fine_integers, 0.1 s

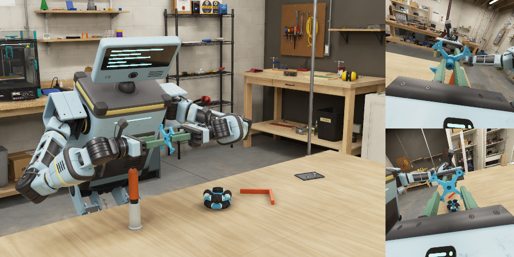R 519 -110 319, 0 100 0, 100 0 -1, 50. L 518 -45 319, -3 -100 0, -100 3 1, 19. Base. Camera 1826 -922 707, -78 58 -22, 60 80 -1
51949,-10985,31925,-12115,-12076,-12031,4960,51813,-4465,31904,11955,-12159,11762,1897,0,0,0

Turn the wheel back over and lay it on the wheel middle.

51937,-12369,31931,-12119,-12070,-12041,4960,51802,-4450,31928,11942,-12170,11749,0,1,2,0
